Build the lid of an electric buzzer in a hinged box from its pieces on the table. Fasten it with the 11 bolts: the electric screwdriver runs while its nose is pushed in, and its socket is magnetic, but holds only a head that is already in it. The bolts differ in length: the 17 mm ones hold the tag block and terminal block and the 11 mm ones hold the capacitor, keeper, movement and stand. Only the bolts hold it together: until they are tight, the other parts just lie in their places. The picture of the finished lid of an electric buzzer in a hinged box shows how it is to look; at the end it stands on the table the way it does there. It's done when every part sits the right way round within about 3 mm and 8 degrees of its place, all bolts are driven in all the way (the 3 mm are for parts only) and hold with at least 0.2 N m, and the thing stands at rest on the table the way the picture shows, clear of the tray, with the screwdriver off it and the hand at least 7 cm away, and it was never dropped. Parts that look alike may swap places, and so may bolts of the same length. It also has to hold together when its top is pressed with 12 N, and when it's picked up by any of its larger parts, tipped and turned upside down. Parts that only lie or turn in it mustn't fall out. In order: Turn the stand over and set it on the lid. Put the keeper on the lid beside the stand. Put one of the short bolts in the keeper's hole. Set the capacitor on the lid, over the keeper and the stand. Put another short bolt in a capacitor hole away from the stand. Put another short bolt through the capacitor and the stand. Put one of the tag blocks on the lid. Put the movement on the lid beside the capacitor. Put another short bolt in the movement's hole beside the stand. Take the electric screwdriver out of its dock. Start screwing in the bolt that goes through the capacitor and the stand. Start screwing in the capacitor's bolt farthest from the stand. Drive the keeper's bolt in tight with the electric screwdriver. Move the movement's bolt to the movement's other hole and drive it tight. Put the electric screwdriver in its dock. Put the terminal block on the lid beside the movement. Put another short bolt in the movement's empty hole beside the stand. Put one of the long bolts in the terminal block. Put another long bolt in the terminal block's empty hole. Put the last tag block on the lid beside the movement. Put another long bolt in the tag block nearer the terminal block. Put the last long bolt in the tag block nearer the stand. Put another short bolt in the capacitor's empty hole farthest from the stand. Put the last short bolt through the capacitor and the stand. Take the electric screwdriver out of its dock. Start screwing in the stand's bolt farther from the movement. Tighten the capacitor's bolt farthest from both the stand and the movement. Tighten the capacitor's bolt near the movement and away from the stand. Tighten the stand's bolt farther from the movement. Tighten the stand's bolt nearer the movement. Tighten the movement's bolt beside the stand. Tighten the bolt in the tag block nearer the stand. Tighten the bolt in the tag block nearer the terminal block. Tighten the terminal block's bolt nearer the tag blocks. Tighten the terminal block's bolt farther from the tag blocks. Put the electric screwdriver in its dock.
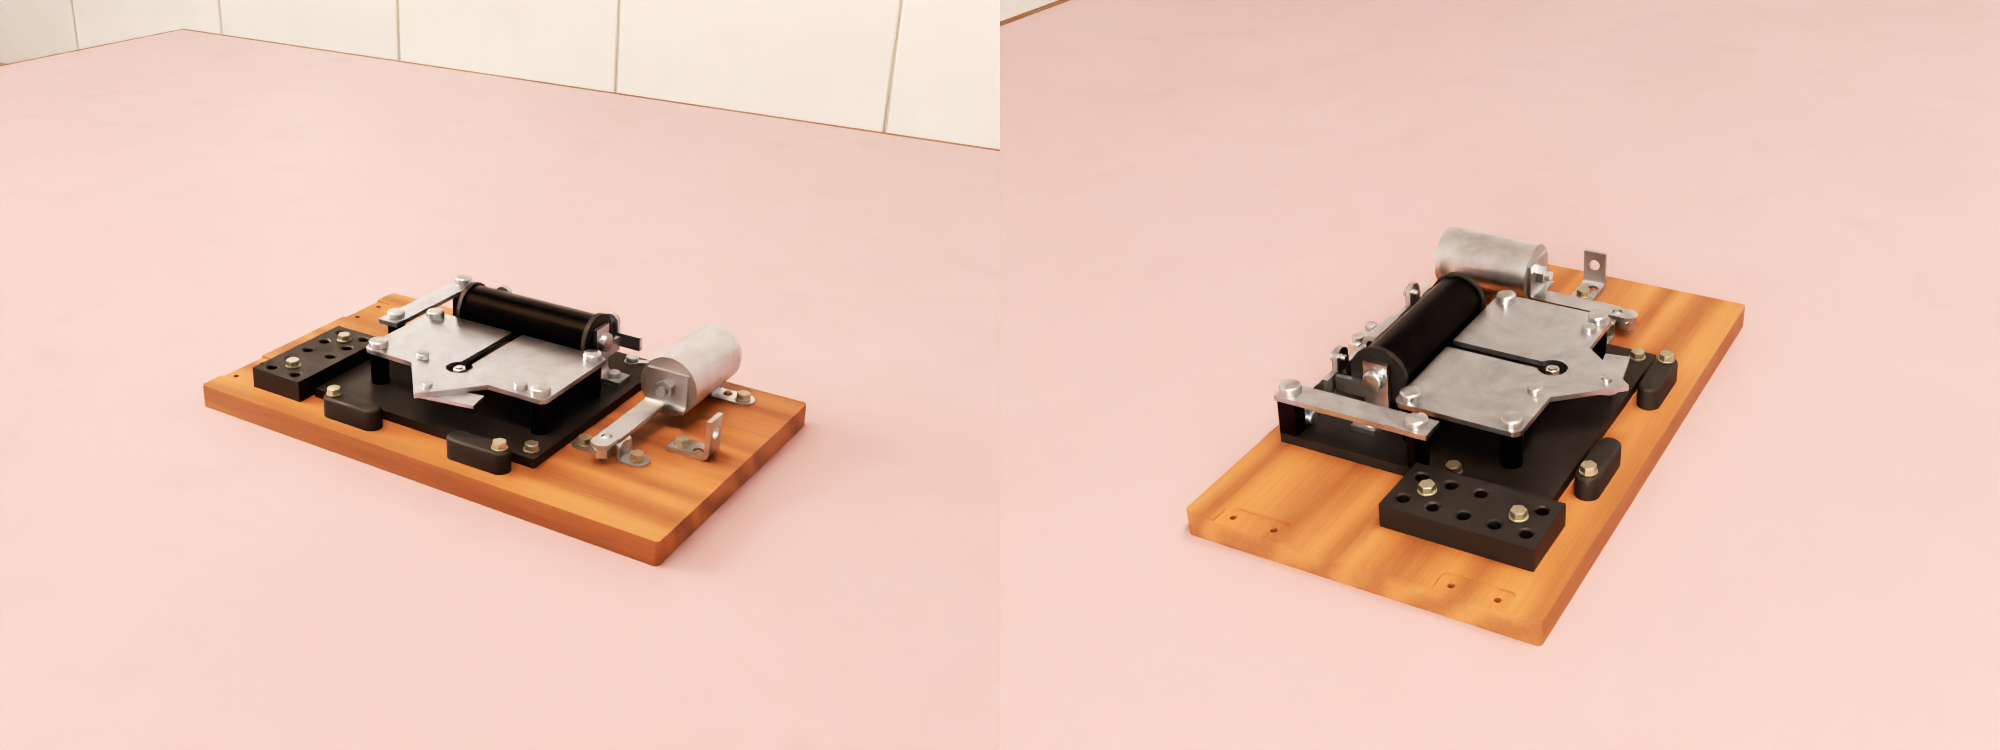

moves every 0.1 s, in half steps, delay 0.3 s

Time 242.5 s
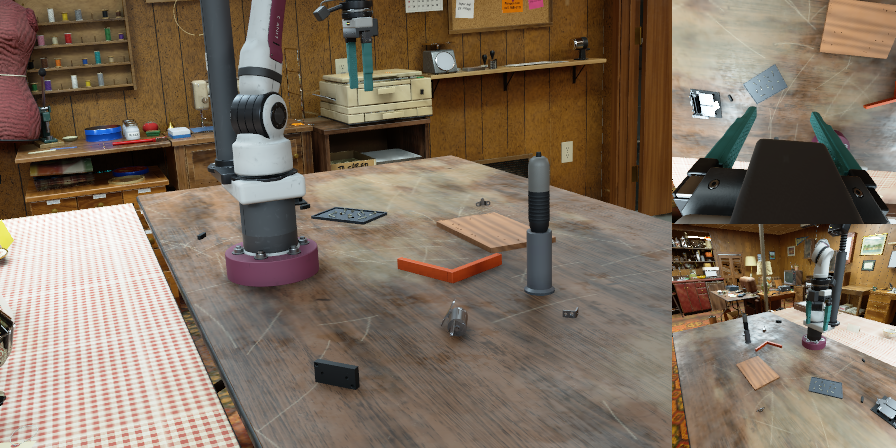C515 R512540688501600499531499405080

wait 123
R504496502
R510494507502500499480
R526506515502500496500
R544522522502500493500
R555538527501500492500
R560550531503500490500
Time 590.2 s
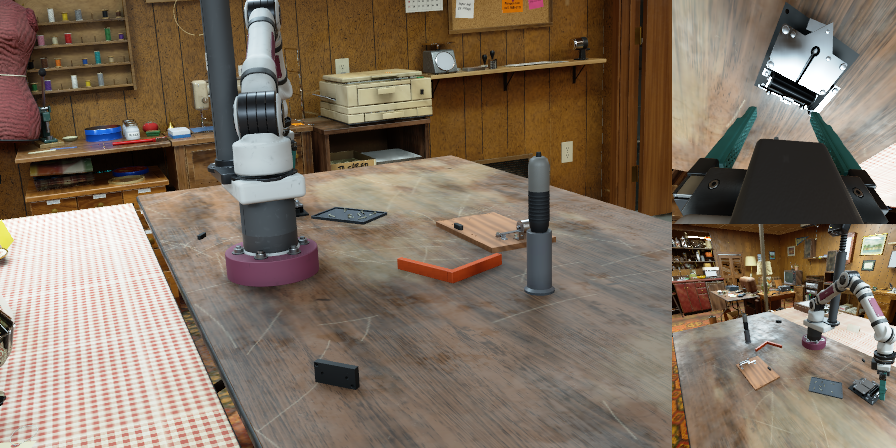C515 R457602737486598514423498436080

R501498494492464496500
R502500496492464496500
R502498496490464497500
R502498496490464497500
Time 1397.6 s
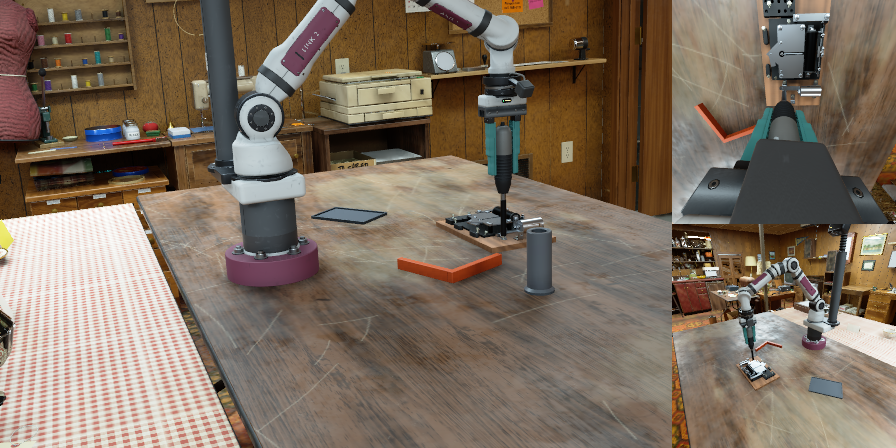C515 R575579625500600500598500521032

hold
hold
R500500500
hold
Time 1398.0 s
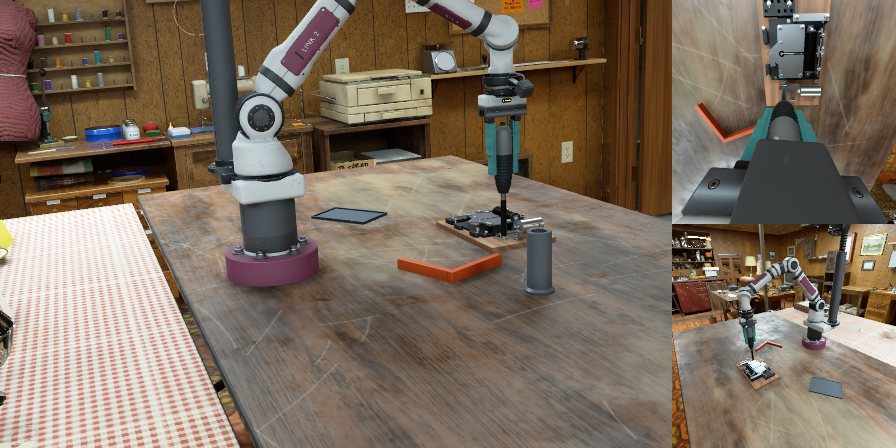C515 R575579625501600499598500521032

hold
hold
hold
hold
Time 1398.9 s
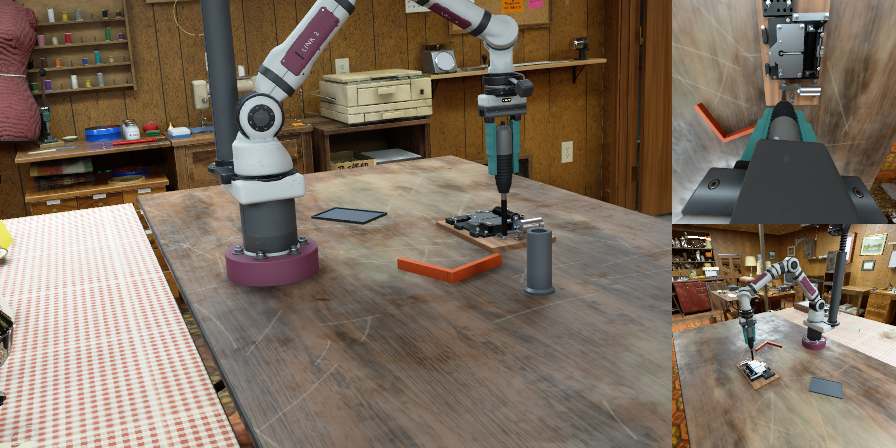C515 R575579625501600499598499522032

hold
hold
hold
hold
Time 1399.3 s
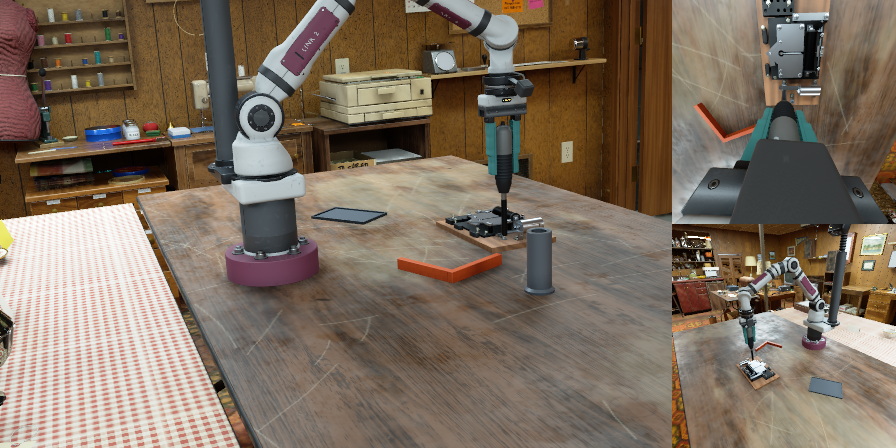C515 R575579625501600499598499521032

hold
hold
hold
hold
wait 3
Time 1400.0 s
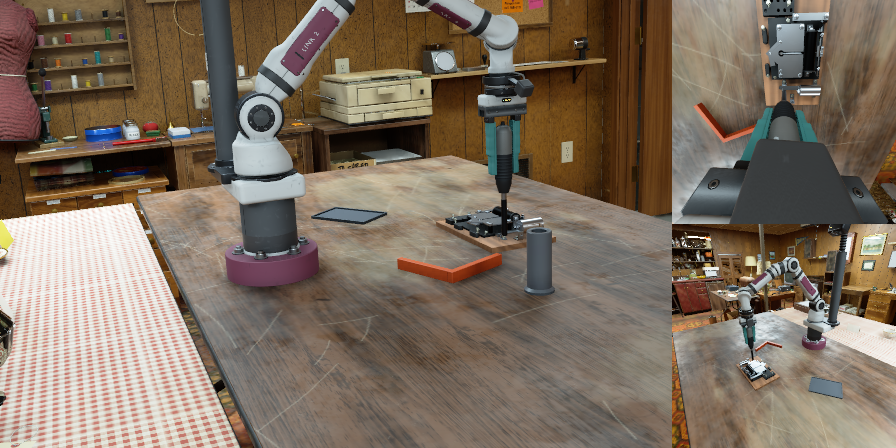C515 R575579625501600499598499521032

hold
hold
hold
hold
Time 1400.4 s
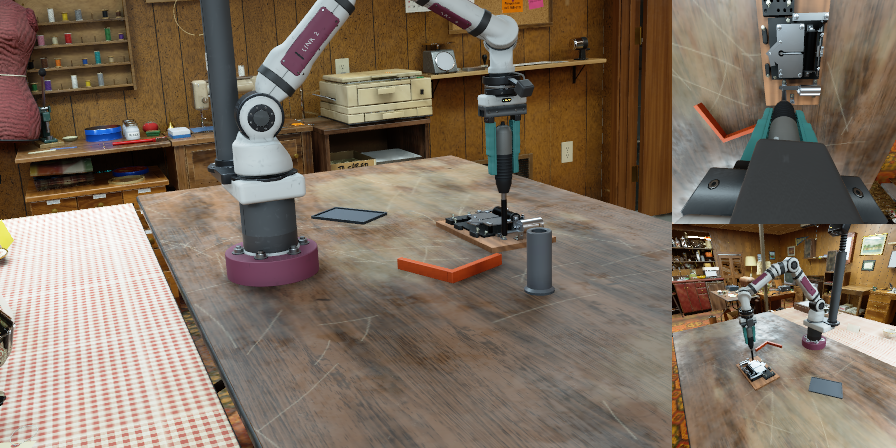C515 R575579625501600499598499521032

hold
hold
hold
hold
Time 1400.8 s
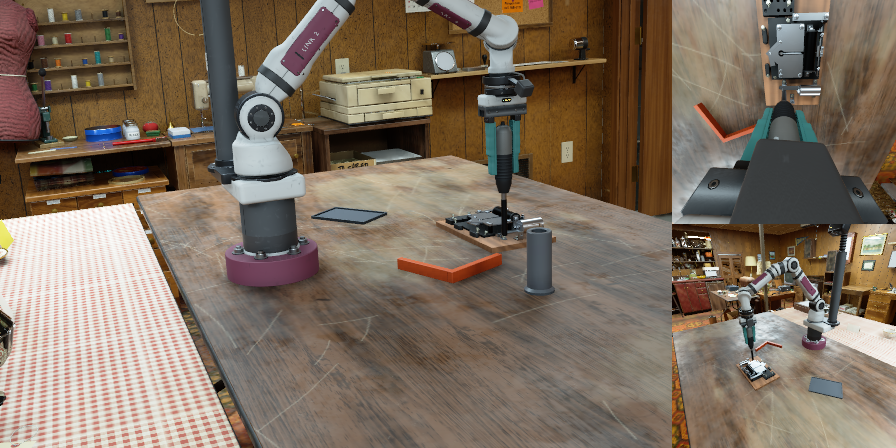C515 R575579625501600499598499521032

hold
hold
hold
hold
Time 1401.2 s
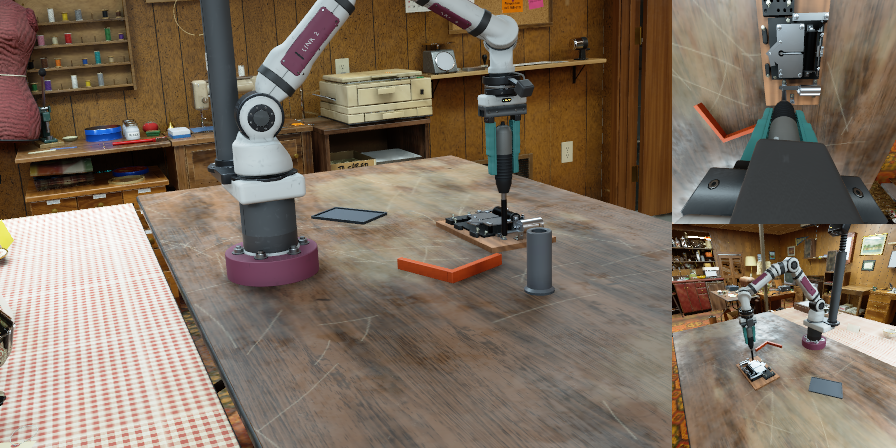C515 R575579625501600499598499521032

hold
hold
hold
hold
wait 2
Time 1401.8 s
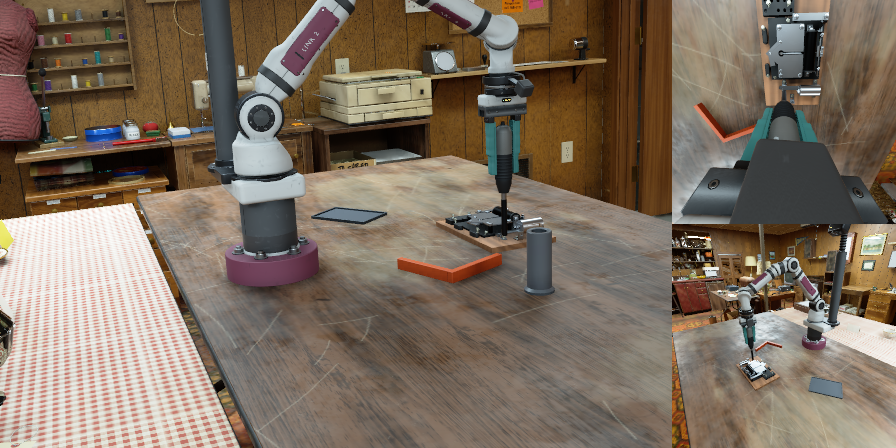C515 R575579625501600499598499521032

hold
hold
hold
hold
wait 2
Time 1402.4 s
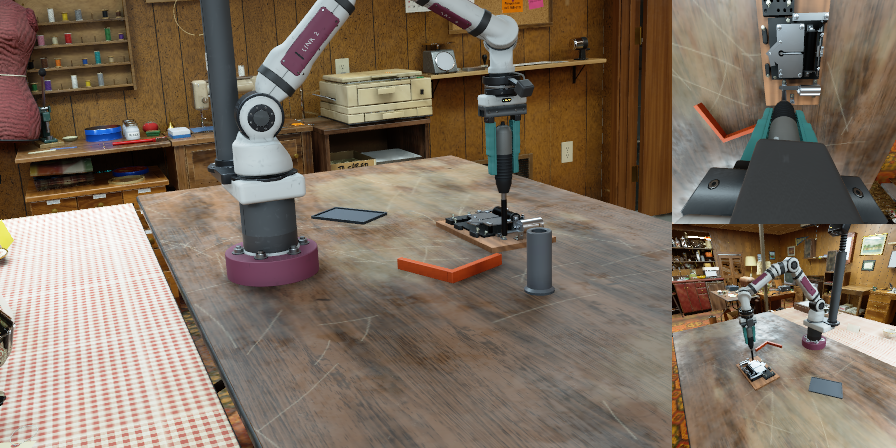C515 R575579625501600499598499521032

hold
hold
R502500499
hold
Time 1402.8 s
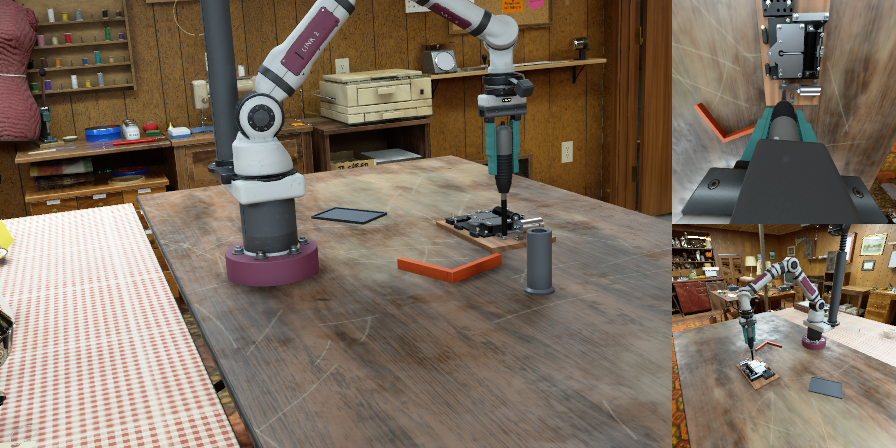C515 R575579625501600499598499521032

R502502499
hold
R500504500
hold
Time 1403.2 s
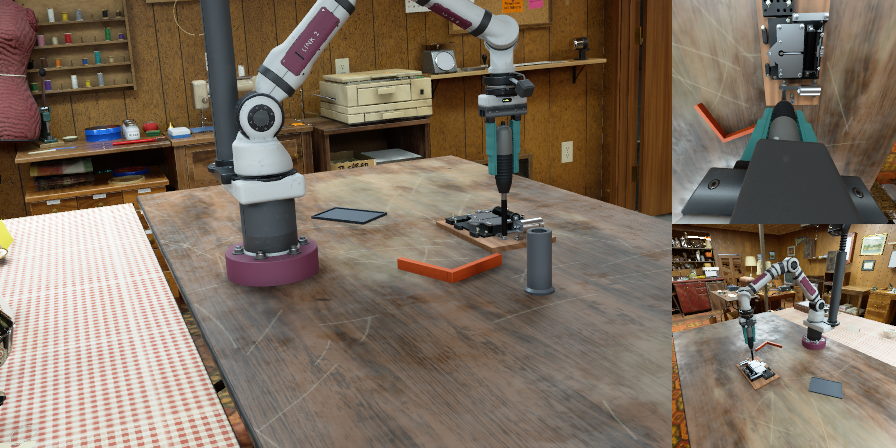C515 R575579625501600499598499521032

hold
R502504499
hold
hold
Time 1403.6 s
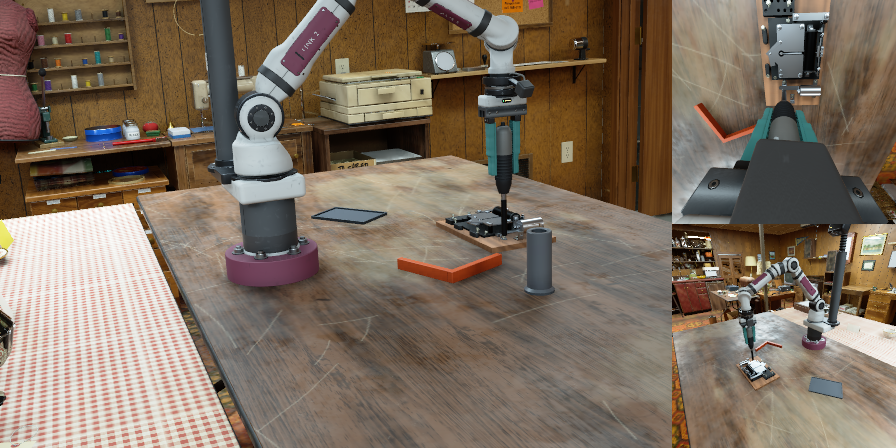C515 R575579625501600499598499521032

hold
hold
hold
hold
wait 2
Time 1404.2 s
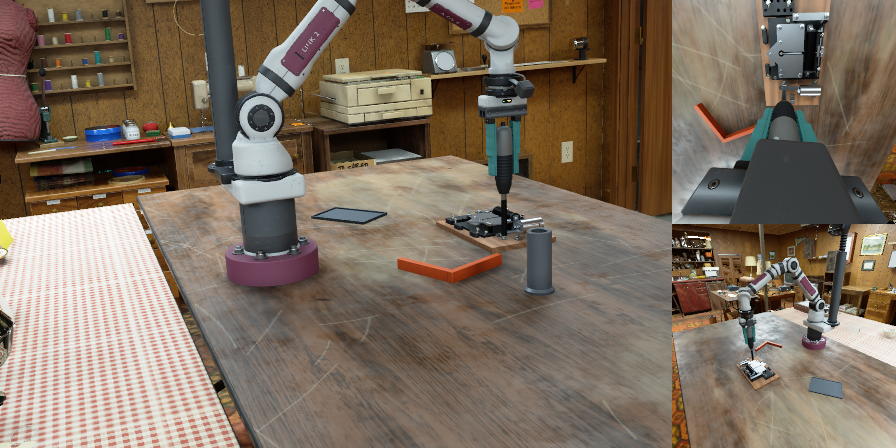C515 R575579625501600500598500521032

hold
hold
hold
hold
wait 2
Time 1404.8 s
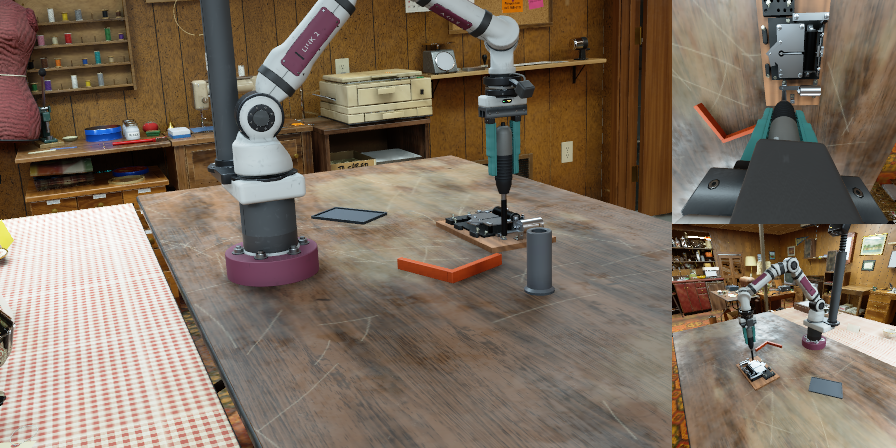C515 R575579625501600500598500521032

hold
hold
hold
hold
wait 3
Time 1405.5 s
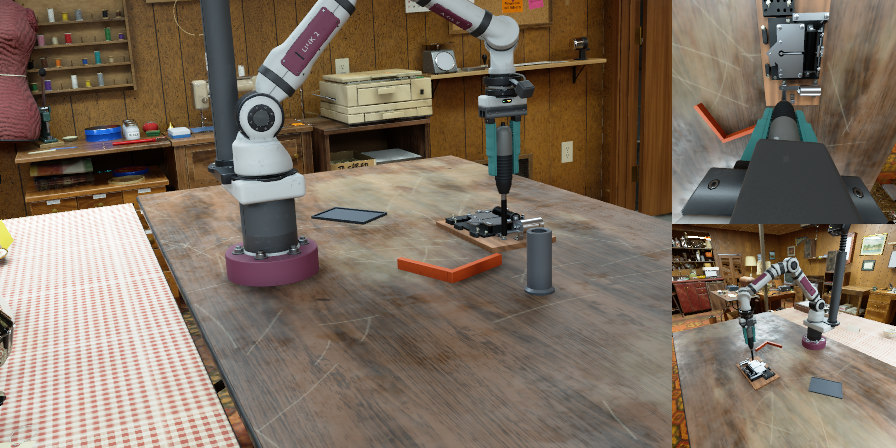C515 R575579625501600500598500521032

hold
hold
hold
hold
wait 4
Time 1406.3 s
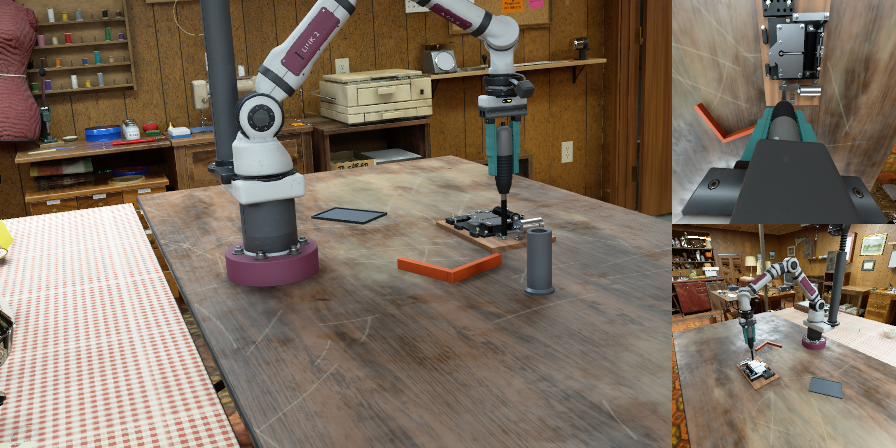C515 R575579625501600500598500521032

hold
hold
hold
hold
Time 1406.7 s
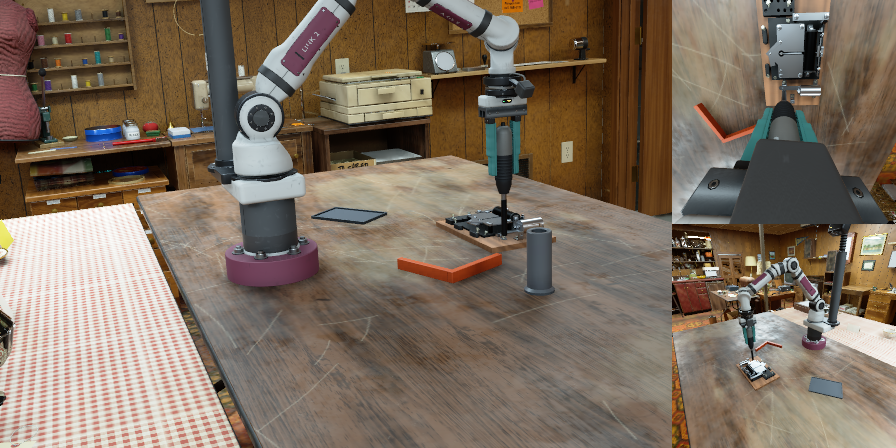C515 R575579625501600500598500521032

hold
hold
hold
hold
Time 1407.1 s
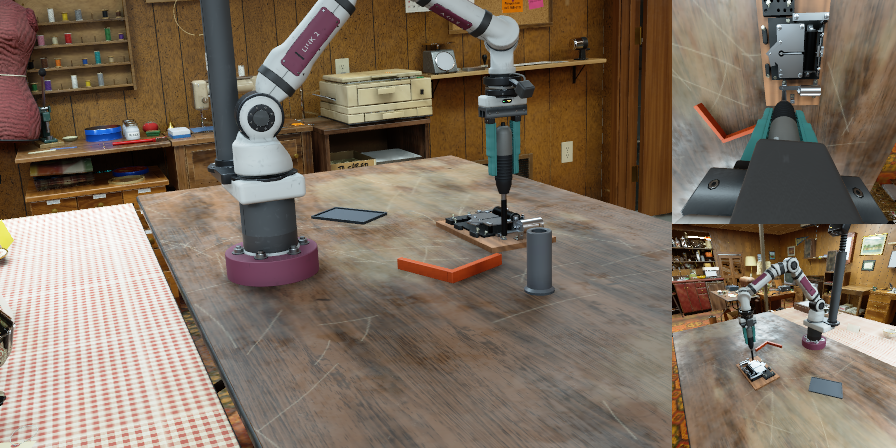C515 R575579625501600500598500521032

hold
hold
hold
hold
hold
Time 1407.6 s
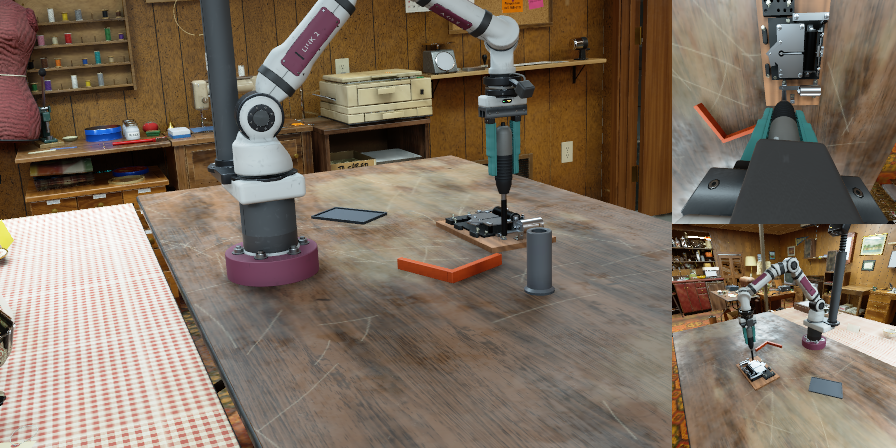C515 R575579625501600500598500521032

hold
hold
hold
hold
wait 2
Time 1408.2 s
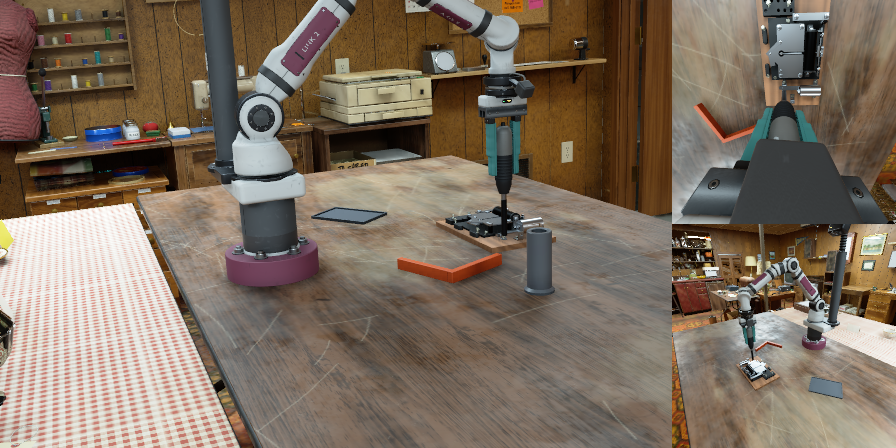C515 R575579625501600500598500521032

hold
R500502500
R500500500
R500498500
